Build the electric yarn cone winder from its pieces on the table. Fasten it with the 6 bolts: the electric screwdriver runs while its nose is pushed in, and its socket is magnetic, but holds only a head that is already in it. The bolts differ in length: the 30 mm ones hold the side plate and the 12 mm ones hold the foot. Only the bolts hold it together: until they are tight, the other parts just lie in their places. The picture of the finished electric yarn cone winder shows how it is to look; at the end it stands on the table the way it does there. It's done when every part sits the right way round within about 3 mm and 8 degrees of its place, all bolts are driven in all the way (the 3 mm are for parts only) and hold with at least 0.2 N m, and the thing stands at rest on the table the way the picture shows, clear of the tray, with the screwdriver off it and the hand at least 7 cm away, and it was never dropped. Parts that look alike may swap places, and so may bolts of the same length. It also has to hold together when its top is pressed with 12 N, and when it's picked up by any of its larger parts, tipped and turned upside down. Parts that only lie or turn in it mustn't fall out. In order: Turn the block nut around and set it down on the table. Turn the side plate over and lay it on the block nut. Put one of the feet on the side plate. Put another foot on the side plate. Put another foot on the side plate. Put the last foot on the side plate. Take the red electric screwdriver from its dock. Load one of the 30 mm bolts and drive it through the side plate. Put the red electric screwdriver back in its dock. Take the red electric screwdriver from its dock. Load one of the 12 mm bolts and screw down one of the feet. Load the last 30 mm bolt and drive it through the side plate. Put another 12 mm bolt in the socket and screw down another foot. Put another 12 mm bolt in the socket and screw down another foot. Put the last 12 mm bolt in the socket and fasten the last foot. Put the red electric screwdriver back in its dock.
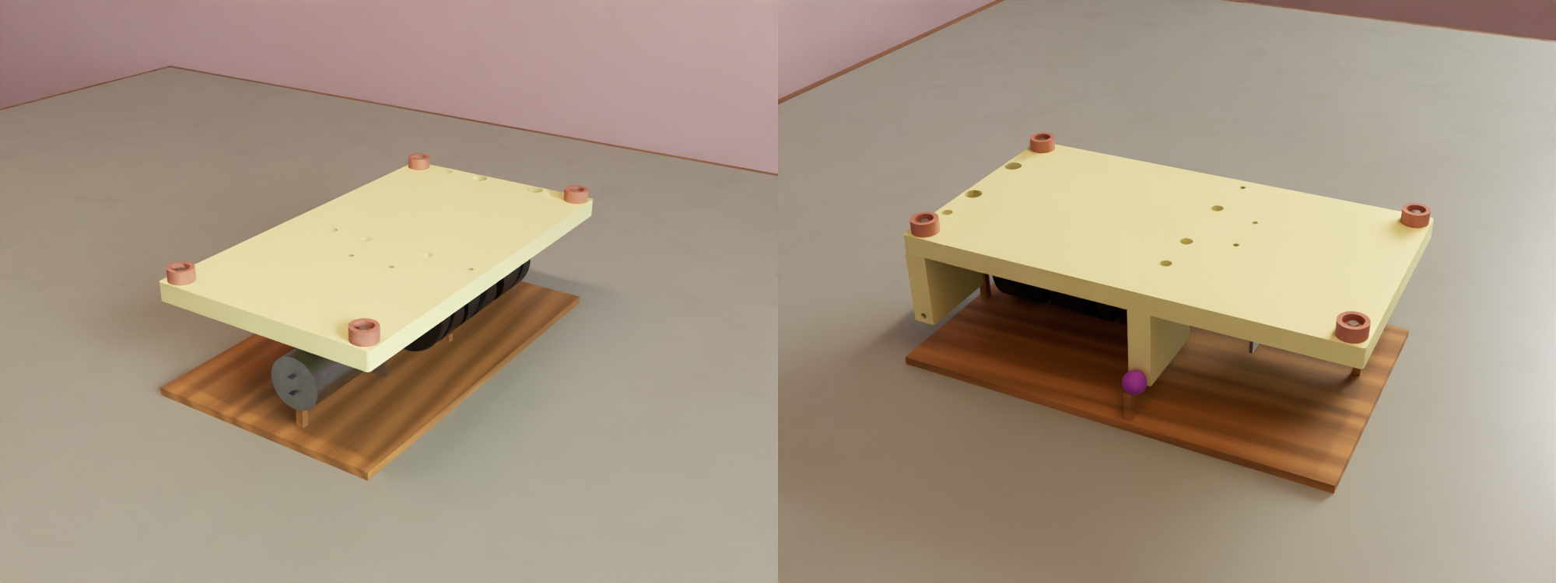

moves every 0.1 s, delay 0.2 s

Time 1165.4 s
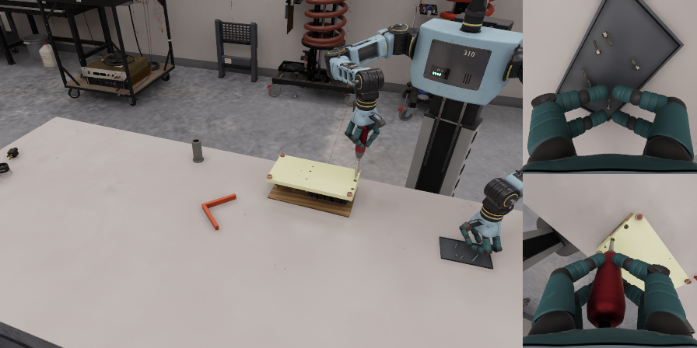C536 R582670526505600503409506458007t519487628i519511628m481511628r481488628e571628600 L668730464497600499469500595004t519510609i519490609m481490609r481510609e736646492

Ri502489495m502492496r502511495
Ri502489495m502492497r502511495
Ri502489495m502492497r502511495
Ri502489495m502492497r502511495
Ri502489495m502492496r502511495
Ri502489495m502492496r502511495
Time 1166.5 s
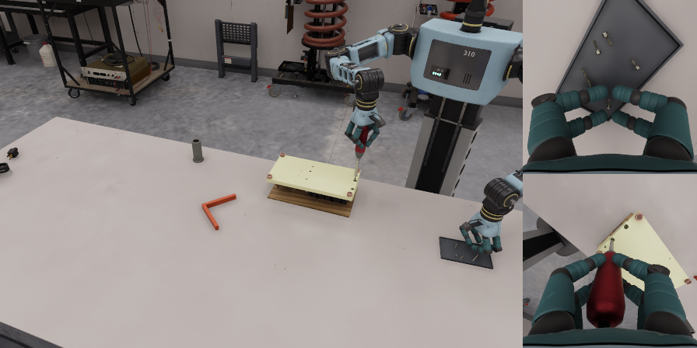C536 R582670526505600503409506458007t519487628i519511628m481511628r481488628e571628600 L668730464497600499469500595004t519510609i519490609m481490609r481510609e736646492

Ri502489495m502492496r502511495
Ri502489495m502492496r502511495
Ri502489495m502492496r502511495
Ri502489495m502492496r502511495
Ri502489495m502492497r502511495
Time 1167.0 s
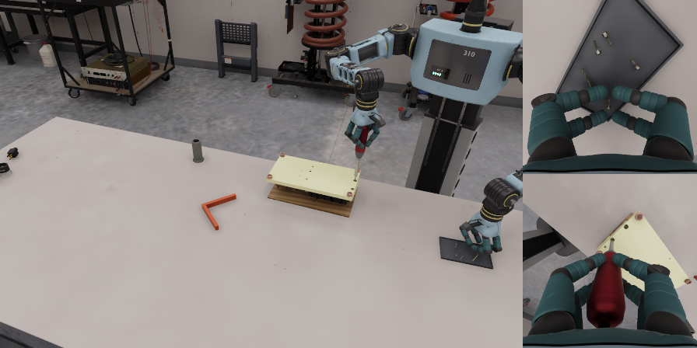C536 R582670526505600503409506458007t519487628i519511628m481511628r481488628e571628600 L668730464497600499469500595004t519510609i519490609m481490609r481510609e736646492

Ri502489495m502492497r502511495
Ri502489495m502492497r502511495
Ri502489495m502492496r502511495
Ri502489495m502492496r502511495
Ri502489495m502492496r502511495
Ri502489495m502492496r502511495
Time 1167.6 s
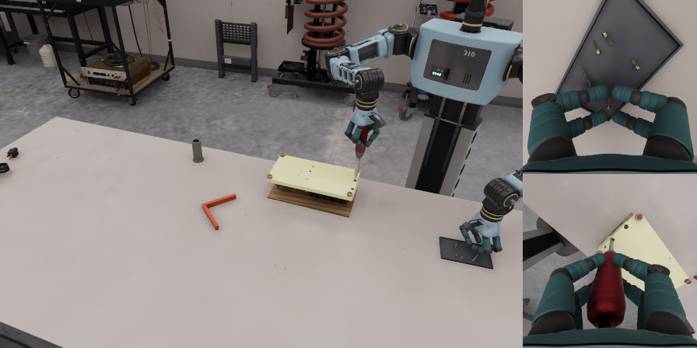C536 R582670526505600503409506458007t519487628i519511628m481511628r481488628e571628600 L668730464497600499469500595004t519510609i519490609m481490609r481510609e736646492

Ri502489495m502492496r502511495
Ri502489495m502492497r502511495
Ri502489495m502492497r502511495
Ri502489495m502492497r502511495
Ri502489495m502492496r502511495
Ri502489495m502492496r502511495
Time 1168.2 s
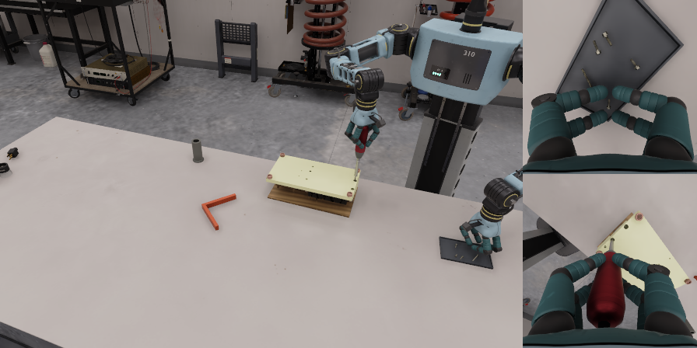C536 R582670526505600503409506458007t519487628i519511628m481511628r481488628e571628600 L668730464497600499469500595004t519510609i519490609m481490609r481510609e736646492

Ri502489495m502492496r502511495
Ri502489495m502492496r502511495
Ri502489495m502492497r502511495
Ri502489495m502492497r502511495
Ri502489495m502492497r502511495
Ri502489495m502492496r502511495
Ri502489495m502492496r502511495
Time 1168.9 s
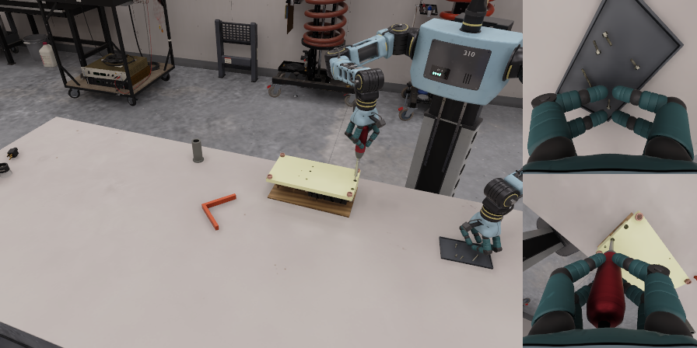C536 R582670526505600503409506458007t519487628i519511628m481511628r481488628e571628600 L668730464497600499469500595004t519510609i519490609m481490609r481510609e736646492

Ri502489495m502492496r502511495
Ri502489495m502492496r502511495
Ri502489495m502492497r502511495
Ri502489495m502492497r502511495
Ri502489495m502492497r502511495
Ri502489495m502492496r502511495
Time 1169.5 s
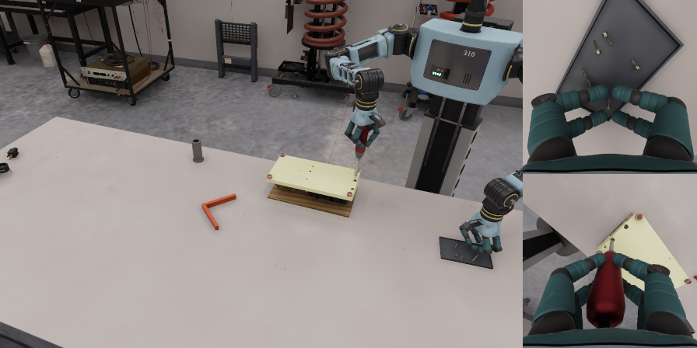C536 R582670526505600503409506458007t519487628i519511628m481511628r481488628e571628600 L668730464497600499469500595004t519510609i519490609m481490609r481510609e736646492

Ri502489495m502491496r502511495
Ri502489495m502491496r502511495
Ri502489495m502492496r502511494
Ri502489495m502492496r502511494
Ri502489495m502492496r502511494
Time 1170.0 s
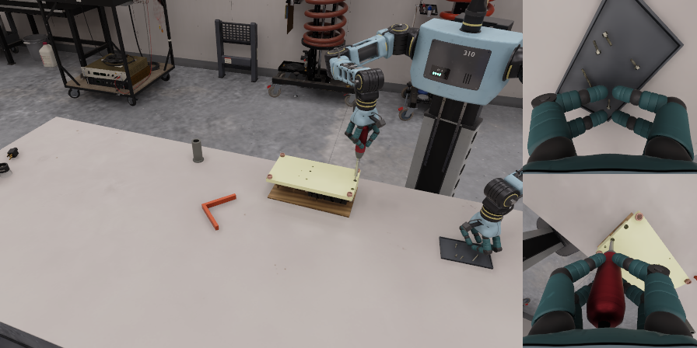C536 R582670526505600503409506458007t519487628i519511628m481511628r481488628e571628600 L668730464497600499469500595004t519510609i519490609m481490609r481510609e736646492

Ri502489495m502492496r502511495
Ri502489495m502492496r502511495
Ri502489495m502492496r502511495
Ri502489495m502492496r502511495
Ri502489495m502492496r502511495
Ri502489495m502492496r502511495
Ri502489495m502492496r502511495
Ri502489495m502492497r502511495
Ri502489495m502492497r502511495
Ri502489495m502492497r502511495
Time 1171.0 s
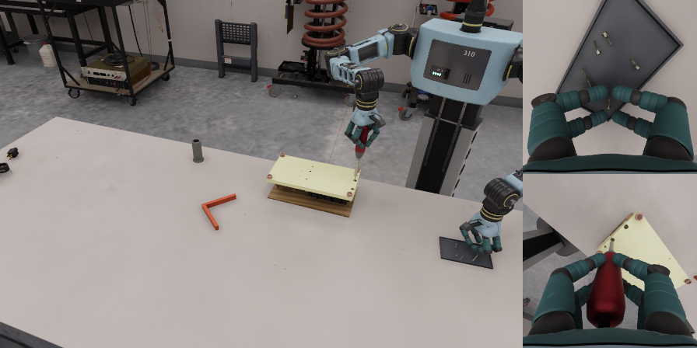C536 R582670526505600503409506458007t519487628i519511628m481511628r481488628e571628600 L668730464497600499469500595004t519510609i519490609m481490609r481510609e736646492

Ri502489495m502492496r502511495
Ri502489495m502492496r502511495
Ri502489495m502492496r502511495
Ri502489495m502492497r502511496
Ri502489495m502492497r502511496
Ri502489495m502492497r502511495
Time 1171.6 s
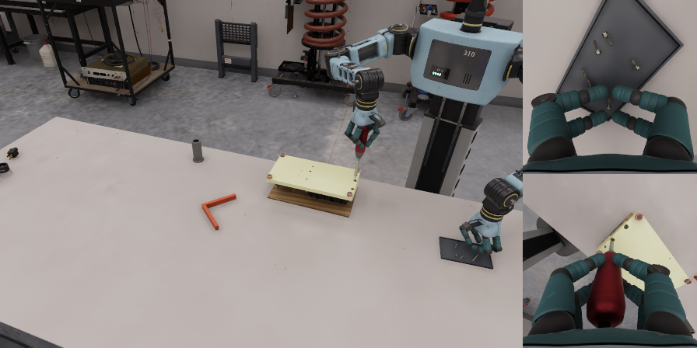C536 R582670526505600503409506458007t519487628i519511628m481511628r481488628e571628600 L668730464497600499469500595004t519510609i519490609m481490609r481510609e736646492

Ri502489495m502492497r502511495
Ri502489495m502491497r502511495
Ri502489495m502491496r502511495
Ri502489495m502491496r502511495
Ri502489495m502492496r502511495
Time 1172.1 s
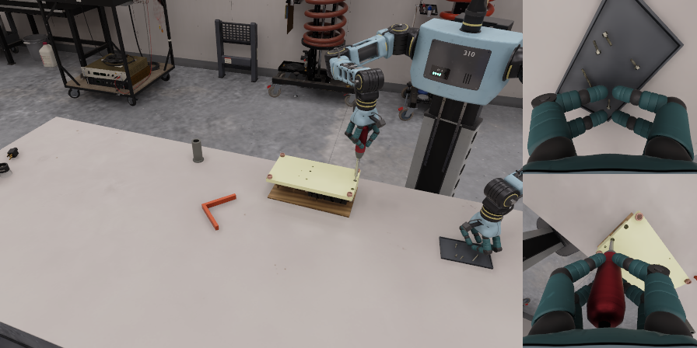C536 R582670526505600503409506458007t519487628i519511628m481511628r481488628e571628600 L668730464497600499469500595004t519510609i519490609m481490609r481510609e736646492

Ri502489495m502492496r502511495
Ri502489495m502492496r502511495
Ri502489495m502492496r502511495
Ri502489495m502492496r502511495
Ri501489495m502492496r502511495
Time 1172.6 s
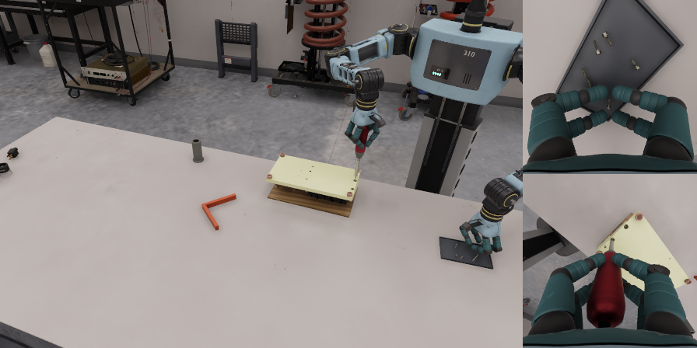C536 R582670526505600503409506458007t519487628i519511628m481511628r481488628e571628600 L668730464497600499469500595004t519510609i519490609m481490609r481510609e736646492

Ri501489495m502492496r502511495
Ri501489495m502492496r502511494
R501499501i501489495m502492496r502511494
R501499500i501489495m502492496r502511494
R500499499i501489495m502492496r501511495
R500499498i501489495m502492496r501511495
R500499498i501489495m502492496r501511495
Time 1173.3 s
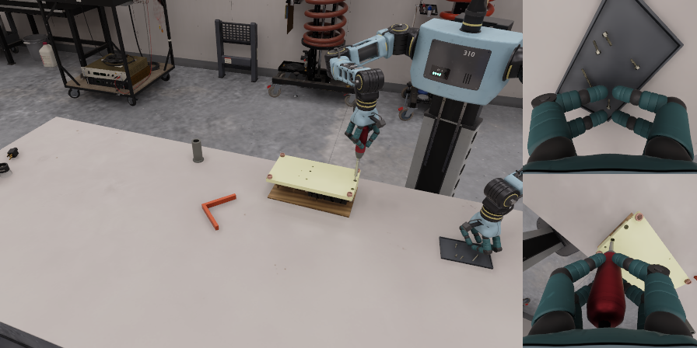C536 R582670526505600503409506458007t519487628i519511628m481511628r481489628e571628599 L668730464497600499469500595004t519510609i519490609m481490609r481510609e736646492

R501498499i501489495m501492496r501511495
R501498500i501489495m501492497r501511495
Ri501489495m501492497r501511495
Ri501489495m501492497r501511496
Ri501489495m501491496r501511495
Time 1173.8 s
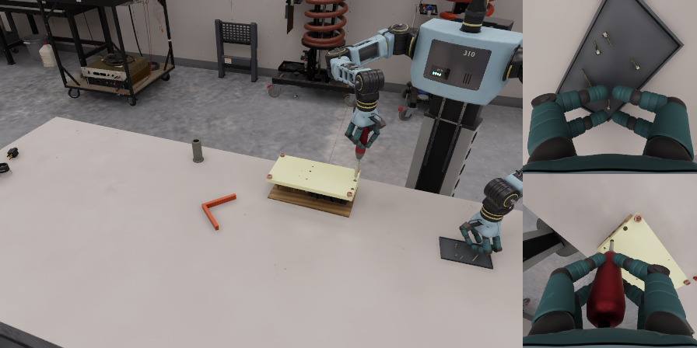C536 R582670525505600503409506458007t519487628i519511628m481511628r481489628e572628599 L668730464497600499469500595004t519510609i519490609m481490609r481510609e736646492

Ri501489495m501492496r501511495
Ri501489495m501492497r501511495
Ri501489495m501492497r501511495
Ri501489495m501492497r501511495
Ri501489495m501491496r501511495
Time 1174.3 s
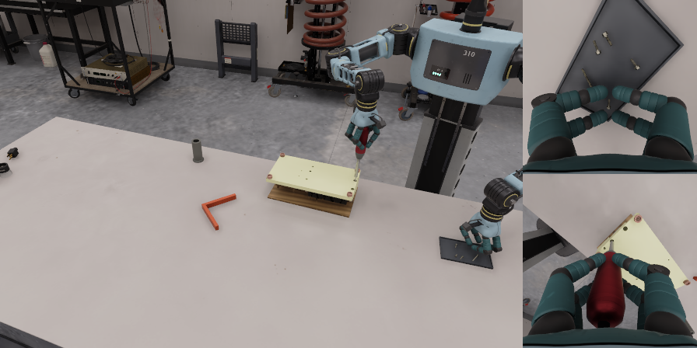C536 R582670525505600503409506458007t519487628i519511628m481511628r481488628e572628599 L668730464497600499469500595004t519510609i519490609m481490609r481510609e736646492

Ri501489495m501491496r501511495
Ri501489495m501491496r501511495
Ri501489495m501492496r501511495
Ri501489495m501492496r501511495
Ri501489495m501492496r501511495
Ri501489495m501492497r501511495
Ri501489495m501492497r501511495
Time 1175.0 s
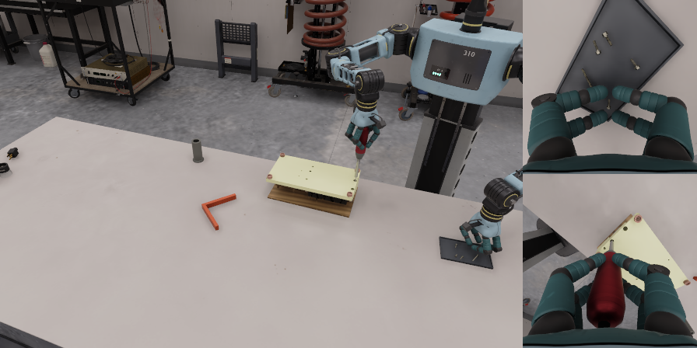C536 R582670525505600503409506458007t519487628i519511628m481511628r481488628e572628599 L668730464497600499469500595004t519510609i519490609m481490609r481510609e736646492

Ri501489495m501492497r501511495
Ri501489495m501491496r501511495
Ri501489495m501491496r501511495
Ri501489495m501491496r501511495
Ri501489495m501491496r501511495
Ri501489495m501491496r501511495
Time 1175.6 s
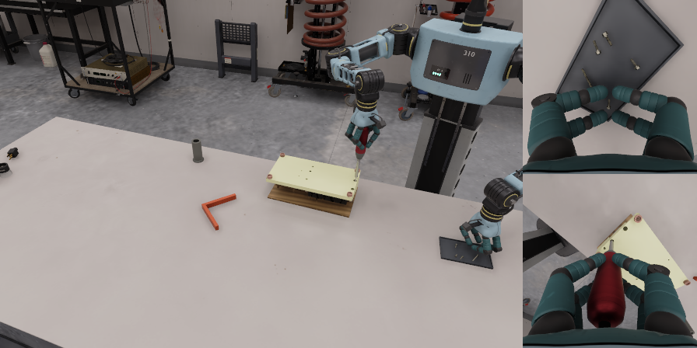C536 R582670525505600503409506458007t519487628i519511628m481511628r481488628e572628599 L668730464497600499469500595004t519510609i519490609m481490609r481510609e736646492

Ri501489495m501491496r501511495
Ri501489495m501491496r501511495
Rt500504499i501489495m501491496r501511495
Ri501489495m501491496r501511495
Ri501489495m501492496r501511495
Ri501489495m501492496r501511495
Rt499505498i501489495m501492496r501511495
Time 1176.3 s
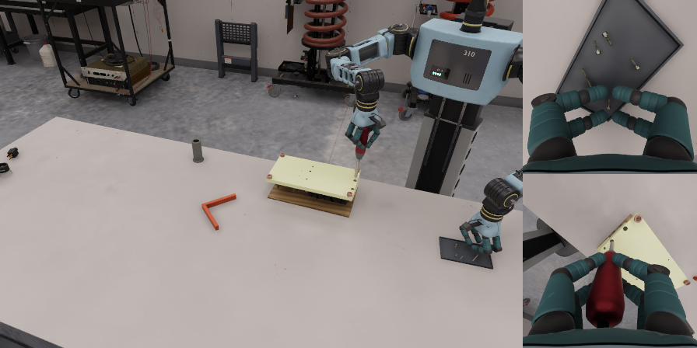C536 R582670525505600503409506458007t519487628i519511628m481510628r481488628e572628599 L668730464497600499469500595004t519510609i519490609m481490609r481510609e736646492

Ri501489495m501492497r501511495
Ri501489495m501492497r501511495
Ri501489495m501492497r501511495
Ri501489495m501492496r501511495
Ri501489495m501492496r501511495
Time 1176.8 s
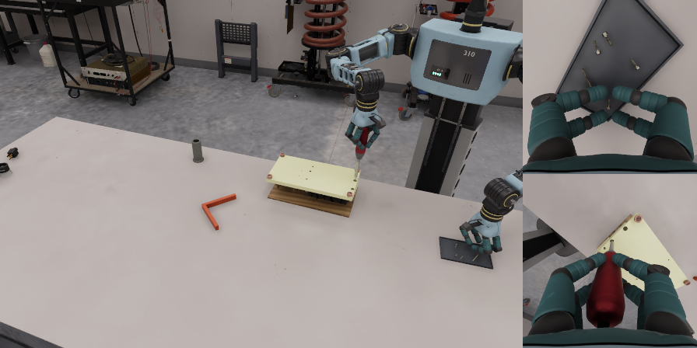C536 R582670525505600503409506458007t519487628i519511628m481511628r481488628e572628599 L668730464497600499469500595004t519510609i519490609m481490609r481510609e736646492

Ri501489495m501492496r501511495
Ri501489495m501492496r501511495
Ri501489495m501492496r501511495
Ri501489495m501492496r501511495
Ri501489495m501492497r501511495
Ri501489495m501492497r501511495
Ri501489495m502492497r501511495
Ri501489495m502492496r501511495
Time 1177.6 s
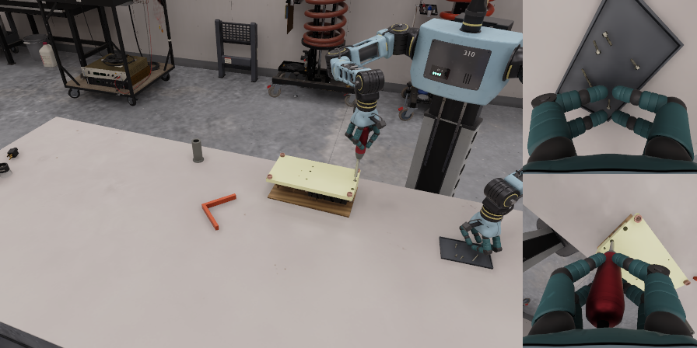C536 R582670525505600503409506458007t519487628i519511628m481511628r481488628e572628599 L668730464497600499469500595004t519510609i519490609m481490609r481510609e736646492

Ri501489495m502492496r501511495
Ri501489495m502492496r502511495
Ri501489495m502492496r502511495
Ri501489495m502492497r502511495
Ri502489495m502492497r502511495
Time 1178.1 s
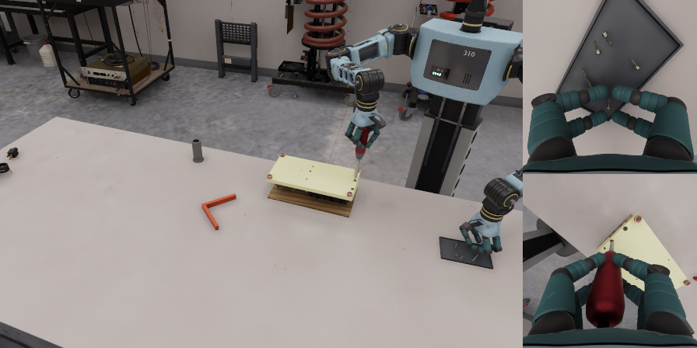C536 R582670525505600503409506458007t519487628i519511628m481511628r481488628e572628599 L668730464497600499469500595004t519510609i519490609m481490609r481510609e736646492

Ri502489495m502492497r502511495
Ri502489495m502492496r502511495
Ri502489495m502492496r502511495
Ri502489495m502492496r502511495
Ri502489495m502492497r502511495
Ri502489495m502492497r502511495
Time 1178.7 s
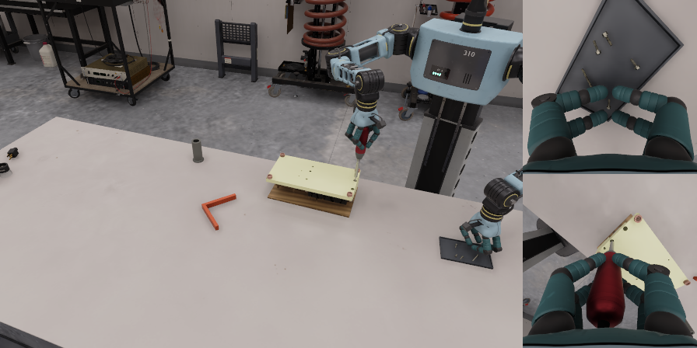C536 R582670525505600503409506458007t519487628i519511628m481511628r481488628e572628599 L668730464497600499469500595004t519510609i519490609m481490609r481510609e736646492

Ri502489495m502492497r502511495
Ri502489495m502492496r502511495
Ri502489495m502492496r502511495
Ri502489495m502492496r502511495
Ri502489495m502492497r502511495
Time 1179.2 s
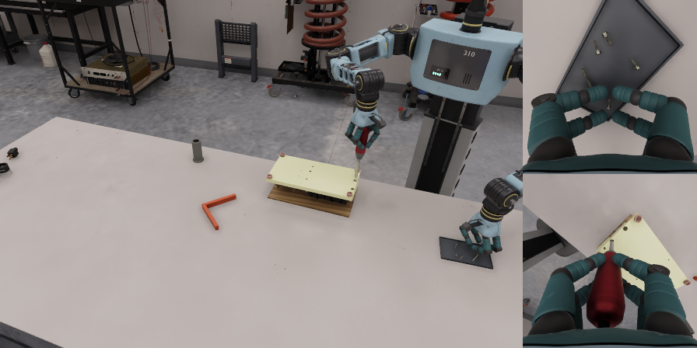C536 R582670525505600503409506458007t519487628i519511628m481511628r481488628e572628599 L668730464497600499469500595004t519510609i519490609m481490609r481510609e736646492

Ri502489495m502492497r502511495
Ri502489495m502492497r502511495
Ri502489495m502492496r502511495
Ri502489495m502492496r502511495
Ri502489495m502492496r502511495
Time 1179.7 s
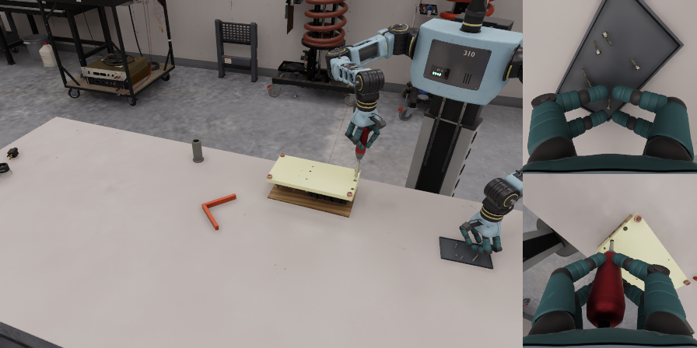C536 R582670525505600503409506458007t519487628i519511628m481511628r481488628e572628599 L668730464497600499469500595004t519510609i519490609m481490609r481510609e736646492

Ri502489495m502492497r502511495
Ri502489495m502492497r502511495
Ri502489495m502492497r502511495
Ri502489495m502492496r502511495
Ri502489495m502492496r502511495
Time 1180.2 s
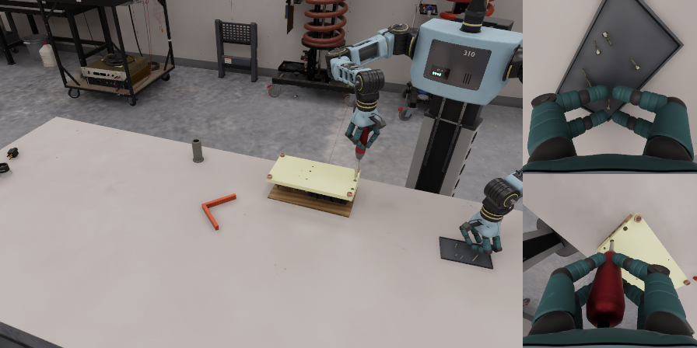C536 R582670525505600503409506458007t519487628i519511628m481511628r481488628e572628599 L668730464497600499469500595004t519510609i519490609m481490609r481510609e736646492

Ri502489495m502492496r502511495
Ri502489495m502492496r502511495
Ri502489495m502492497r502511495
Ri502489495m502492497r502511495
Ri502489495m502492497r502511495
Ri502489495m502492496r502511495
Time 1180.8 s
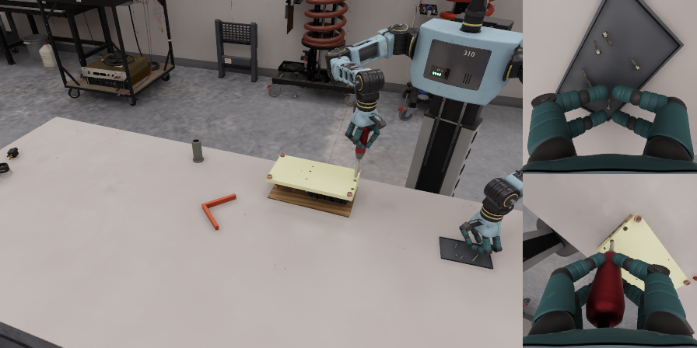C536 R582670525505600503409506458007t519487628i519511628m481511628r481488628e572628599 L668730464497600499469500595004t519510609i519490609m481490609r481510609e736646492

Ri502489495m502492496r502511495
Ri502489495m502492496r502511495
Ri502489495m502492497r502511495
Ri502489495m502492497r502511495
Ri502489495m502492497r502511495
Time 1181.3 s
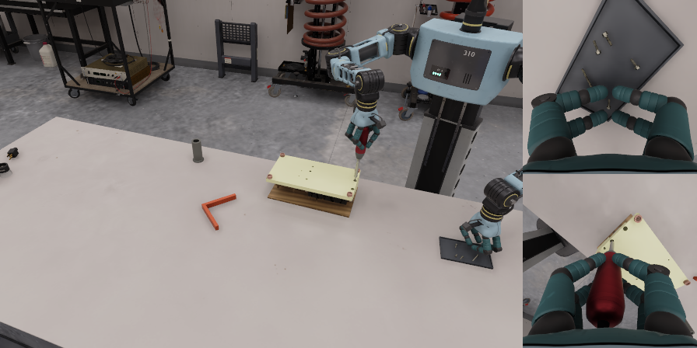C536 R582670525505600503409506458007t519487628i519511628m481511628r481488628e572628599 L668730464497600499469500595004t519510609i519490609m481490609r481510609e736646492

Ri502489495m502492496r502511495
Ri502489495m502492496r502511495
Ri502489495m502492496r502511495
Ri502489495m502492496r502511495
Ri502489495m502492497r502511495
